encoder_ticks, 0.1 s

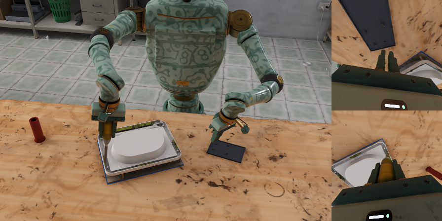R joints 106 17 -105 45 127 -103 45, 667 -234 204, 6 -15 -99, 25 -95 16, 33. L joints 54 33 -48 94 107 -118 -49, 492 163 68, -9 -26 -96, 72 -68 12, 10. Torso joints 285. Base. Camera 1470 75 937, -79 -10 -60, -12 99 0
3251,2245,851,2565,3490,875,2557,33,2662,2423,1500,3119,3270,705,1487,10,285,0,0,2048

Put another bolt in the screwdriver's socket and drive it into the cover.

3253,2246,851,2568,3491,874,2559,0,2658,2417,1499,3128,3258,681,1347,10,285,0,0,2048
